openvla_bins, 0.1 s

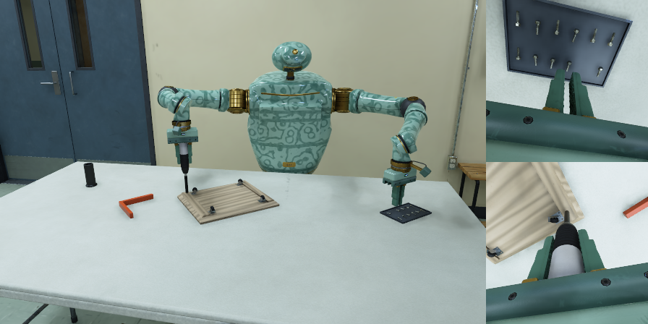R -221 -6 1409, 3 95 30, -98 8 -16, 31. L 541 140 1309, 2 95 30, -89 16 -43, 9. Base. Camera 578, -2 -95 -30

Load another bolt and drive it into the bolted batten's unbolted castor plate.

128 128 128 128 128 128 0 128 128 128 128 128 128 22 128 128 128
